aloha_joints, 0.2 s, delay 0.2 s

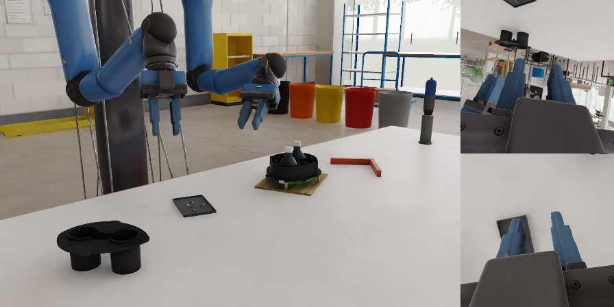R joints -14 2 122 -17 -105 27, 484 -181 206, 35 -19 -92, -35 -93 6, 32. L joints 5 -8 113 50 -83 114, 460 76 183, 35 -73 -58, 90 43 0, 28. Torso joints 725. Base. Camera 1276 -656 389, -75 61 -25, 64 77 -1
[0.090, -0.138, 1.975, 0.881, -1.452, 1.994, 0.30, -0.243, 0.030, 2.125, -0.293, -1.826, 0.474, 0.34, 0.725, 0.000, 0.000, 0.000]

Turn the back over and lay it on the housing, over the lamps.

[0.097, -0.138, 1.974, 0.886, -1.456, 1.988, 0.30, -0.253, 0.034, 2.122, -0.303, -1.832, 0.482, 0.34, 0.725, -0.001, -0.021, 0.000]
